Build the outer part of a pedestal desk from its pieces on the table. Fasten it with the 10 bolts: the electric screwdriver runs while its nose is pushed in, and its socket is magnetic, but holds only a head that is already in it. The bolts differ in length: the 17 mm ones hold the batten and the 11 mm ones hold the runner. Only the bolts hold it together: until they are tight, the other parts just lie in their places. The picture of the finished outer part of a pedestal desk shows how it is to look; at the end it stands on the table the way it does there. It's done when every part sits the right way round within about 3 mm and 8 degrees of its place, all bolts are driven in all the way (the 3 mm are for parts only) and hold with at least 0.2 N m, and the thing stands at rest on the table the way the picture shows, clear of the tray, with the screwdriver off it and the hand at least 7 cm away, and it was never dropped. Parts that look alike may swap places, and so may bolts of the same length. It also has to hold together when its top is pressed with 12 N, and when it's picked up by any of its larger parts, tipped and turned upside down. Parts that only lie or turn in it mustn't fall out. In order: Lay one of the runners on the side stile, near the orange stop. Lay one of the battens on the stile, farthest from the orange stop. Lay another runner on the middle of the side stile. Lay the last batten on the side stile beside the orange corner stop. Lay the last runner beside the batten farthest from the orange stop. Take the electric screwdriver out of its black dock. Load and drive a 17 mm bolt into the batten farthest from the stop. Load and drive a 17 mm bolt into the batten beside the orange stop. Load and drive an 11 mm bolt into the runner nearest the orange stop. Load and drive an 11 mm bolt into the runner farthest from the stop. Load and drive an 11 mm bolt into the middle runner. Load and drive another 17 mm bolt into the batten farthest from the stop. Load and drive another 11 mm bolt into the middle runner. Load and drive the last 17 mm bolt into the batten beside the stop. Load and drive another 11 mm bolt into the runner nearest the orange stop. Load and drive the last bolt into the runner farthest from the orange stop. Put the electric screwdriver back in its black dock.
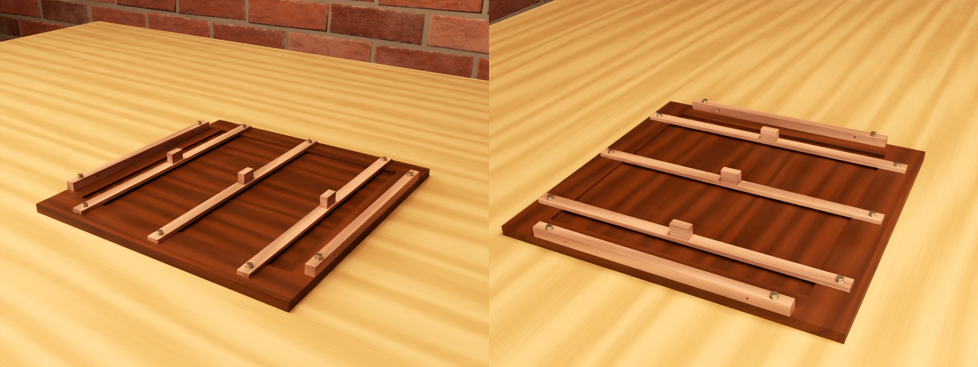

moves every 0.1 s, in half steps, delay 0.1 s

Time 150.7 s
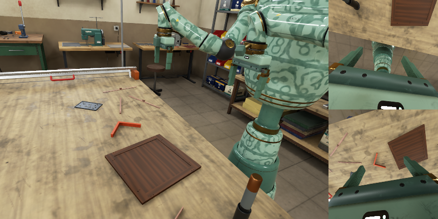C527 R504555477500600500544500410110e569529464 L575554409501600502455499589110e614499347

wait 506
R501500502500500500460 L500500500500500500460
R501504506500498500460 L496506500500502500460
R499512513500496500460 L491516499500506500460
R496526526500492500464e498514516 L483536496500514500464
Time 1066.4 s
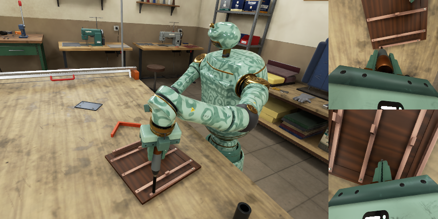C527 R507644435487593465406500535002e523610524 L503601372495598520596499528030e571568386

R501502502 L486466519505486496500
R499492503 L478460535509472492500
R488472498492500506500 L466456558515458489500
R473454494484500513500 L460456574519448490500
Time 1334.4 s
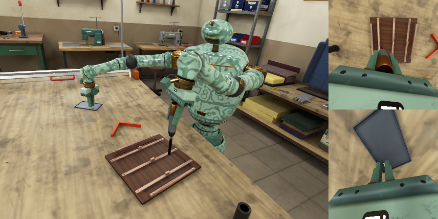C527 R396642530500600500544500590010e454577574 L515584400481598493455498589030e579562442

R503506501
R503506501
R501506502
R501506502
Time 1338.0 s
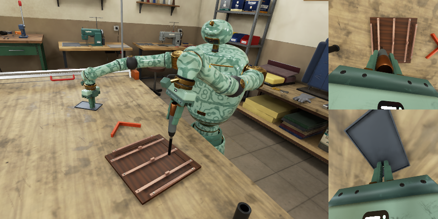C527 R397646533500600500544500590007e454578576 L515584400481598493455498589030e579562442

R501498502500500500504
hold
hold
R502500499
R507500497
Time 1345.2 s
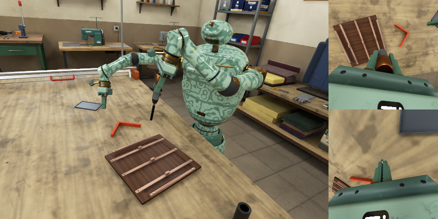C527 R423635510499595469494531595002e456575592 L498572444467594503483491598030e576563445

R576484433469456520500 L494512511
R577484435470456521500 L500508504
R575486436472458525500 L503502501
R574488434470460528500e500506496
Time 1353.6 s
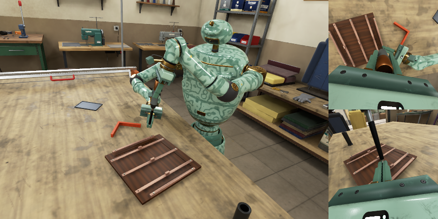C527 R494622449497526403401488500002e464607567 L497580446467594504484491598030e576569445

L493500503
R501494502 L495500504
L507502506
L504502505
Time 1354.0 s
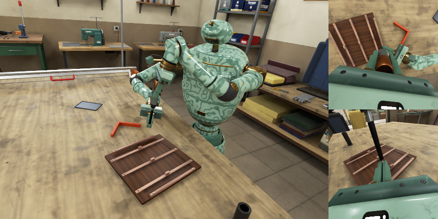C527 R494622449497525403401488500002e464606567 L497580446467594503484491598030e576569445

L494500502
L497500503
L508502503
L505502502
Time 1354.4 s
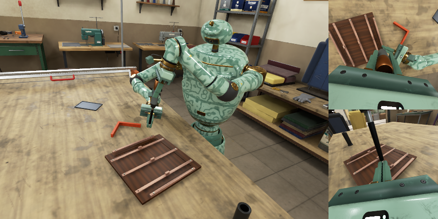C527 R494622449497525403401488500002e464606567 L497580447467594504484491598030e576569445

L494500502502498499500e489504509
L496500502504476498500
L504502500507450497500
L507500497510432498500
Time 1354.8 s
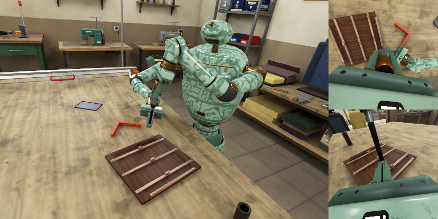C527 R494622449497525403401488500001e464607567 L497580447467595501471489595030e576569445

L503502497511422495500
L502502499510420493500e496470506
L504502500511420495500
L504502500511418495500
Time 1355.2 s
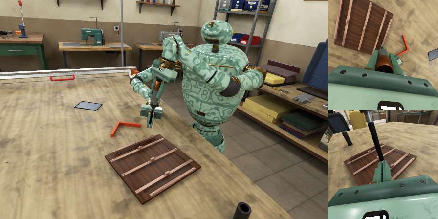C527 R494622449497525403401488500002e464607567 L498580446473596491423485562030e576563445

L504500498511424495500
L501498502504464498500
L499498503498508501500
L501500502498518501500
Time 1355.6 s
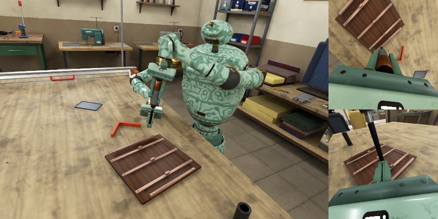C527 R494622449497525403401488500001e464607567 L498580445480597486405485528030e575556447

hold
L501500502
hold
hold
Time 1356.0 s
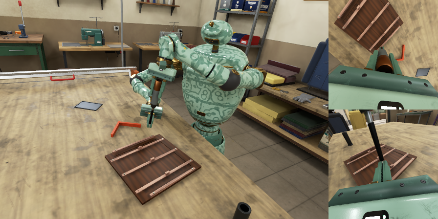C527 R494622449497525403401488500002e464607567 L498580445479597487407485533030e575557447

hold
hold
hold
L501500502500502500500
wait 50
L501500502500502500500
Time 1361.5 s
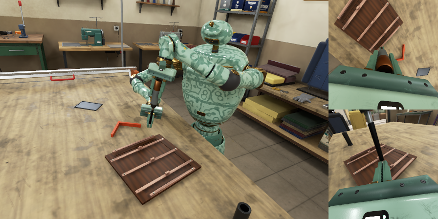C527 R494622449497525403401488500002e464607567 L498580445479597487407485534030e575557447

L499500503497522503500
L497500503495548504500e502532495
L499500503493560503500
L504500505493562503500
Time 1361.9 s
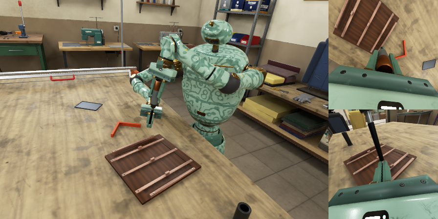C527 R494622449497525403401488500002e464607567 L498580445475596489418485555030e576560446

L503500503493564505500
L496500502493566503500
L497500503492564501500
L501498506493564503500e495528504
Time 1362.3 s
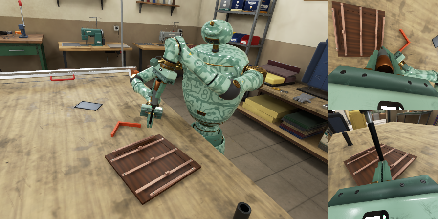C527 R494622449497525403401488500002e464606567 L498580446469595497454487588030e577566445

L502498506493564503500
L500498504493560503500
L499496503496526502500
L501496502502484499500
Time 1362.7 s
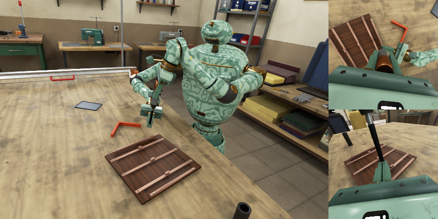C527 R494622449497525403401488500001e464607567 L497580447467594507496492600030e576571446

L503498501504474498500
hold
hold
hold
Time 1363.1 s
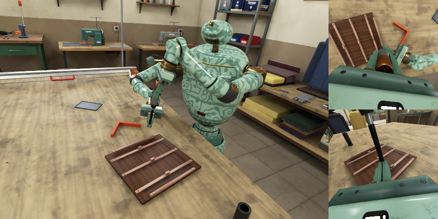C527 R494622449497525403401488500001e464607567 L497580447467594504484490598030e576570445

hold
hold
L501496502
hold
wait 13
